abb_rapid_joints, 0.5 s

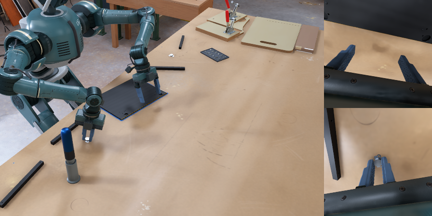R joints 103 53 -117 98 -81 84 -74, 433 -307 17, -19 -9 -98, 88 41 -21, 17. L joints 98 21 -102 93 -101 70 -120, 534 32 64, 34 -9 -94, 25 97 0, 96. Torso joints 257. Base. Camera 1249 -1188 991, -39 72 -58, 87 48 2
T_ROB_R: MoveAbsJ [103.3,53.2,-117.4,98.2,-80.7,84.2,-73.5], vmax, fine, tool0;
T_ROB_R: g_MoveTo 16.6;
T_ROB_L: MoveAbsJ [97.5,21.2,-102.1,92.8,-101.2,69.5,-119.5], vmax, fine, tool0;
T_ROB_L: g_MoveTo 95.8;
Set_torso [256.5];
Set_base [0.0,0.0,0.0];

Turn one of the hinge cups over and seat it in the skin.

T_ROB_R: MoveAbsJ [107.1,48.3,-115.8,93.7,-66.7,95.2,-69.8], vmax, fine, tool0;
T_ROB_R: g_MoveTo 0.0;
T_ROB_L: MoveAbsJ [100.4,26.8,-99.6,101.8,-103.2,67.1,-118.8], vmax, fine, tool0;
T_ROB_L: g_MoveTo 43.8;
Set_torso [254.5];
Set_base [-0.1,0.1,0.0];
